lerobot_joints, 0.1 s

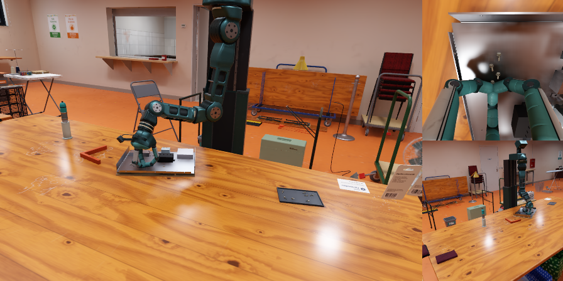R joints 51 2 101 23 -70 144, 345 -260 13, 0 0 -100, -96 28 0, 0, tips 0 -7 137, 8 4 137, -7 4 136. Torso joints 686. Base. Camera 1263 180 494, -93 -17 -34, -19 98 5
{"j1.pos": 50.7, "j2.pos": 2.2, "j3.pos": 100.6, "j4.pos": 22.9, "j5.pos": -69.6, "j6.pos": 143.9, "grip.pos": 0, "thumb_x.pos": 0.0, "thumb_y.pos": -7.5, "thumb_z.pos": 136.8, "index_x.pos": 7.7, "index_y.pos": 4.4, "index_z.pos": 137.0, "middle_x.pos": -6.6, "middle_y.pos": 3.8, "middle_z.pos": 136.0, "t1.pos": 685.8, "forward.pos": 0.0, "left.pos": 0.0, "turn_left.pos": 0.0}

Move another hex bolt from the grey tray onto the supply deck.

{"j1.pos": 50.7, "j2.pos": 2.2, "j3.pos": 100.6, "j4.pos": 22.9, "j5.pos": -69.6, "j6.pos": 143.9, "grip.pos": 1, "thumb_x.pos": 0.0, "thumb_y.pos": -11.0, "thumb_z.pos": 136.8, "index_x.pos": 9.2, "index_y.pos": 5.4, "index_z.pos": 137.0, "middle_x.pos": -9.1, "middle_y.pos": 5.3, "middle_z.pos": 137.0, "t1.pos": 685.8, "forward.pos": 0.0, "left.pos": 0.0, "turn_left.pos": 0.0}
